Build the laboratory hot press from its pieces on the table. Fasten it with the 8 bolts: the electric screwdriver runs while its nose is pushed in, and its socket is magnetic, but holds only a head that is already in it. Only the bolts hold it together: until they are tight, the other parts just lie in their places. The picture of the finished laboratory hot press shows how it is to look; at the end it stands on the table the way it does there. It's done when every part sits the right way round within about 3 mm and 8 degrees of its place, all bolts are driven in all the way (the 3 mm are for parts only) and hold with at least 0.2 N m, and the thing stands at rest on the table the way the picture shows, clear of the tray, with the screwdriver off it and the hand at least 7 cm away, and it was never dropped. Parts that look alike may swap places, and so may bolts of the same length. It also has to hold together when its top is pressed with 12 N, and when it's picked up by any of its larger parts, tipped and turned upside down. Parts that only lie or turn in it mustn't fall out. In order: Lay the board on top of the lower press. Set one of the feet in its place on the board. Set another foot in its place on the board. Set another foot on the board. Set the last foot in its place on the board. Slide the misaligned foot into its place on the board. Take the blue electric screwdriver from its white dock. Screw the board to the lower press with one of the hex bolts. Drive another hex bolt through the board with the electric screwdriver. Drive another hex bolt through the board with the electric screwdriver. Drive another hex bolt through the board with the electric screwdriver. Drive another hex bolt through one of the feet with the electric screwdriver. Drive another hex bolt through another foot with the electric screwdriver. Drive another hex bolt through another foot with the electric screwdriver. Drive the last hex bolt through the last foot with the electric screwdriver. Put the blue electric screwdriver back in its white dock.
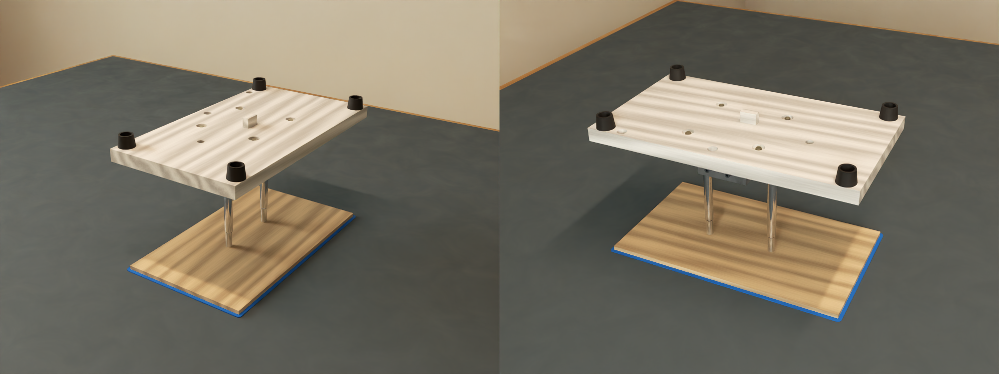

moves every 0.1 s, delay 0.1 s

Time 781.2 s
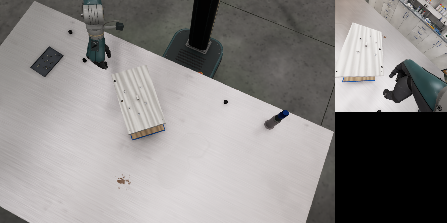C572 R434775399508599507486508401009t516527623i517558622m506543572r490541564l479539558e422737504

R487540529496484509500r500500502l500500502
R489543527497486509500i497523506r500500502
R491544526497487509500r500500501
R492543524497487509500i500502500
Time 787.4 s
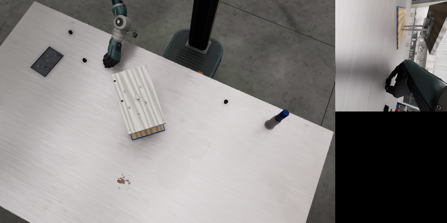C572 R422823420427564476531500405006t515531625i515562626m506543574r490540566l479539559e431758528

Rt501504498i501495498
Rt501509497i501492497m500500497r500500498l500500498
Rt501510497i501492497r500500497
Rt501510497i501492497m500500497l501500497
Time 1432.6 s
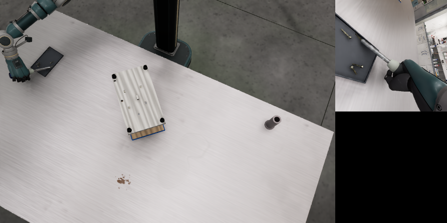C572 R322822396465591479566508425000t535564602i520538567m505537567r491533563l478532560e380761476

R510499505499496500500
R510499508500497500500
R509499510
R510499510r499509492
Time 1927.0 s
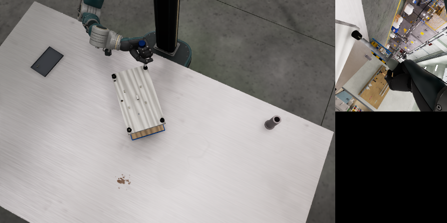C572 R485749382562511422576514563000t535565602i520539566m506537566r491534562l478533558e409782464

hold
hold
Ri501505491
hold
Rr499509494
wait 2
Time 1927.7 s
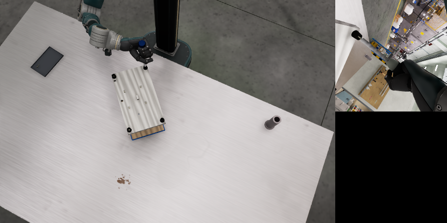C572 R485749382562511422576514563000t535565602i520539566m505537566r490533562l478533558e409782464

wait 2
Ri500506491m500508494
hold
R501498501r499509494
R501494501
R501491501
R502490500
R502492500i500506491e495494495
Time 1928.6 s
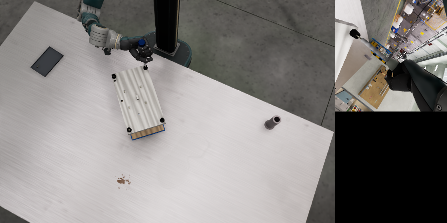C572 R485747382562511422576514563000t535565602i520539566m505537566r491533562l478533558e408780463

hold
Rm500509495
hold
hold
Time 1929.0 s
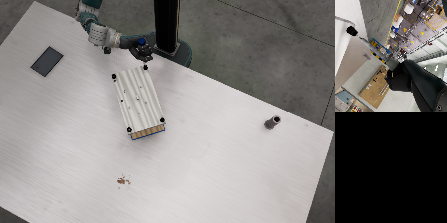C572 R485745382562511422576514563000t535565602i520539566m506537566r491533562l478533558e407780462

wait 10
Rl500507492
hold
hold
hold
Rm499508495
hold
Ri499506491
Rl500506491
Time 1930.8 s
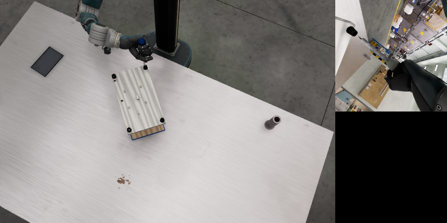C572 R485745382562511422576514563000t535565602i520539566m505537566r491533562l478533559e407780462

hold
hold
Ri500506491
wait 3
Ri501506491l501506490
hold
Rm500508495r499509495
hold
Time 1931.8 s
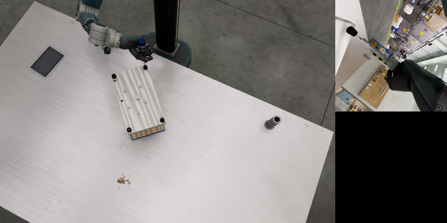C572 R485745382562511422576514563000t535565602i520539566m505537566r491533561l478533558e407780462

hold
hold
hold
Rr499510496
hold
hold
Rr499509495
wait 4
Rr499509494
hold
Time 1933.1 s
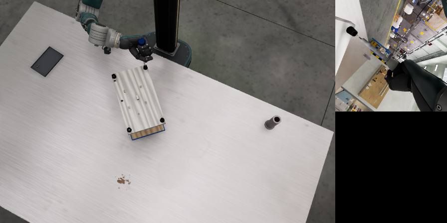C572 R485745382562511422576514563000t535565602i520539566m505537566r491533562l478533558e407780462

hold
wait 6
Rr498509494
Rm500508494
Ri500506491
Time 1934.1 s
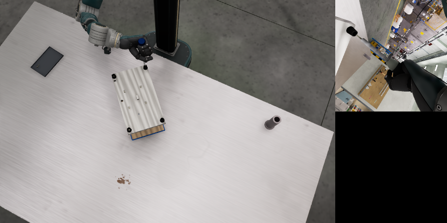C572 R485745382562511422576514563000t535565602i520539566m506537566r490533562l478533558e407780462

hold
Rl500507491
hold
hold
Rr499509494
Rm500509495
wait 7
Rl501507492
Rm499509495
hold
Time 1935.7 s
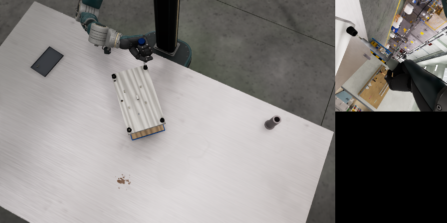C572 R485745382562511422576514563000t535565602i520539566m506537566r491533562l478533558e407780462

hold
hold
Rl500507491
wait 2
Rr499509495
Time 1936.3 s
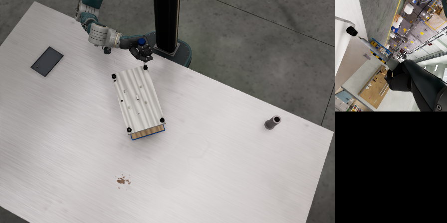C572 R485745382562511422576514563000t535565602i520539566m505537566r491533561l478533559e407780462

Rm500508495
hold
hold
hold
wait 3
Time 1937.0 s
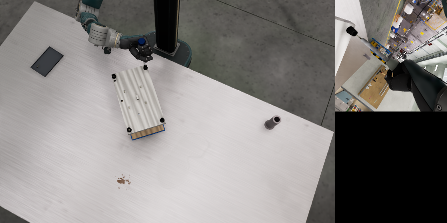C572 R485745382562511422576514563000t535565602i520539566m505537566r491533561l478533559e407780462

hold
Rl500506491
Rr499509496
hold
hold
Rr499509495
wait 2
Rm500508494
hold
R501501501
R501502501499500500500
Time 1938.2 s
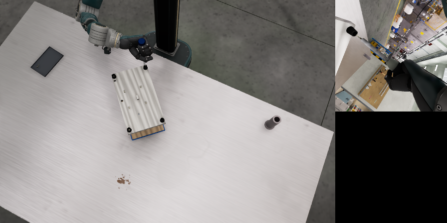C572 R485745382562511422576514563000t535565602i520539566m506537566r491534562l478533558e407780463

R501502501r499509494
R501501501m499508495
R501502501l501507490
R501504501
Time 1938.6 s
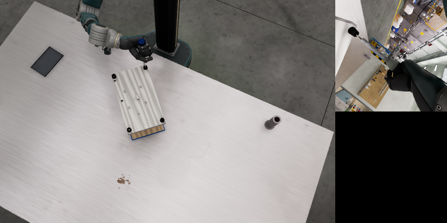C572 R484746382562509422577515563000t535565602i520539566m505537566r491534562l478533558e407780464

R502504501
R502503501
R502501500
hold
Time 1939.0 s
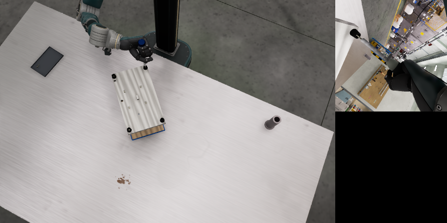C572 R485748383562509422577515563000t535565602i520539566m505537566r491533562l478533558e408781464

Rl500506491
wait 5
Rr498508494
hold
Rl500507491
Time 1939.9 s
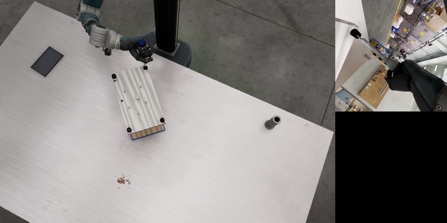C572 R485748382562509422577515563000t535565602i520539566m505537566r490533562l478533558e408781464

Rm500508495
hold
hold
Rr499509494
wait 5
Rr499509494l501507491
hold
hold
hold
hold
Rm500509495
Ri500506492
Rl500507491
hold
hold
hold
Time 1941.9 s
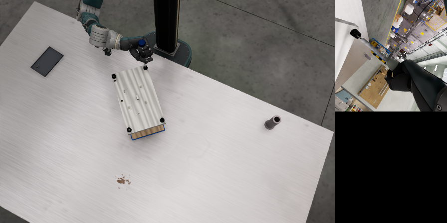C572 R485748382562509422577515563000t535565602i520539566m506537566r491533562l478533558e408781464

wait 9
Ri500506491
hold
hold
hold
Rm499508495
hold
hold
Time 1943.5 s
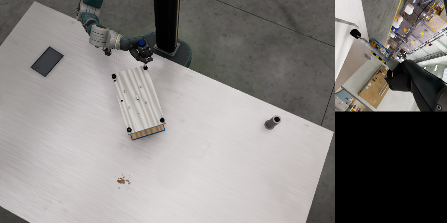C572 R485748382562509422577515563000t535565602i520539566m505537566r491533562l478533558e408781464

hold
hold
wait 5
R501500501l500507492
hold
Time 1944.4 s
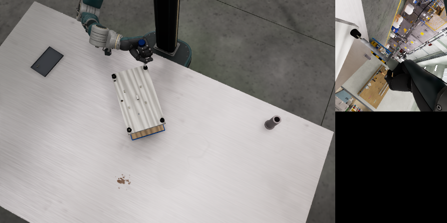C572 R485748382562509422577515563000t535565602i520539566m505537566r491533562l478533558e408781464

R501500502m500508495r500509495
R501500502
R501501501
hold
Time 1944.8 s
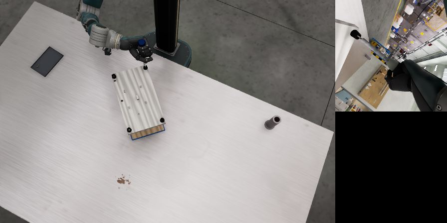C572 R484748383562509422577515563000t535565602i520539566m505537566r491534562l478533559e407781465

R502501500r499509494l500506491
R502501501
hold
R501500501r498509494
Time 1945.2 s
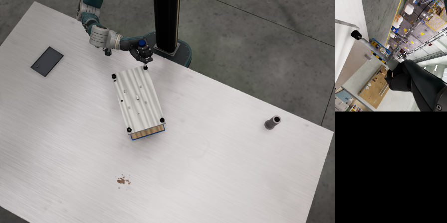C572 R485749383562509422577515563000t535565602i520539566m505537566r491534562l478533559e408782465

R501501501i501505491
R501502500
R501502500
R501502500
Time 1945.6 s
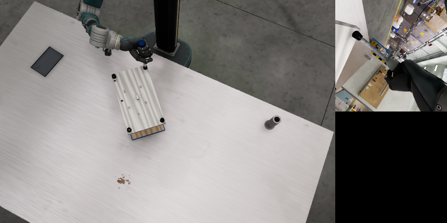C572 R484749383562509422577515563000t535565602i521539566m505537566r491533562l478533559e408782465

R502503501
R502503501
R502503501l500506490
R501503501i500506491r499508494
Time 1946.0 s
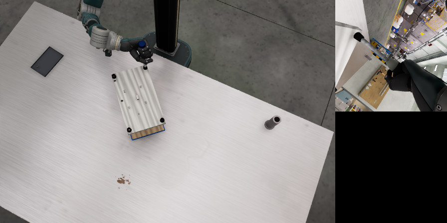C572 R485751383562509422577515563000t535565602i521539566m505537566r491533562l478533558e408782466

hold
R501499501
hold
Rl501507491
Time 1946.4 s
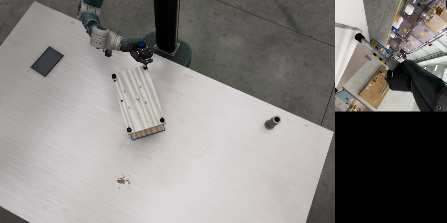C572 R484751383562510422577515563000t535565602i520539566m505537566r491533562l478533558e408782466

hold
hold
Ri500506491
hold
R502500500
hold
hold
Rl500507491
Rr499509494
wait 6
Rl500507492
hold
hold
hold
hold
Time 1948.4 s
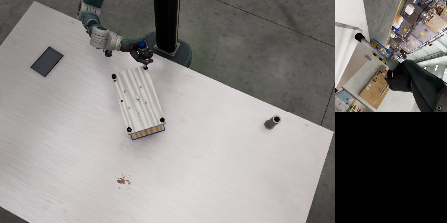C572 R485751383562510422577515563000t535565602i520539566m505537566r491533562l478533558e408783466

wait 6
Ri499506492
hold
hold
hold
Ri500506491l500506491
Rr498509494
hold
hold
Ri501506491
hold
hold
Rr499509494
hold
hold
Rm500508494l501507490
hold
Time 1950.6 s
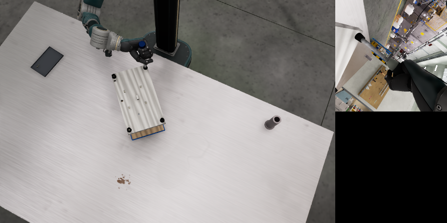C572 R485751383562510422577515563000t535565602i520539566m505537566r490533562l478533558e408783466

hold
hold
Rr499509494
hold
hold
Rl500507491
hold
Rm499509495
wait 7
R502500501
R502501501m500509495
R501502501
hold
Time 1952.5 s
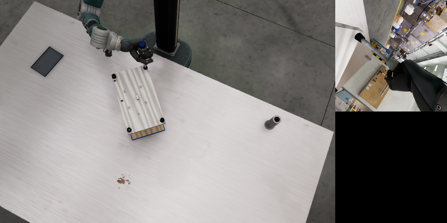C572 R485751383562510422576515563000t535565602i520539566m505537566r491533562l478533558e408783466

R500501501l500507492
R500501500
hold
R500501499
R501501499
